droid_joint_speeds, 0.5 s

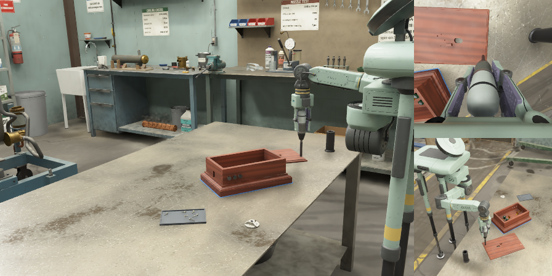R joints 95 104 -79 97 -74 99 48, 585 -354 915, 0 0 -100, -68 -73 0, 35. Torso joints 583. Base. Camera -55 1309 1359, 55 -79 -27, -82 -57 -3

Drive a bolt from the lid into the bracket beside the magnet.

[0.00, 0.00, 0.00, 0.00, 0.00, 0.00, 0.00, 1.00, 0.000, 0.000, 0.000, 0.000]
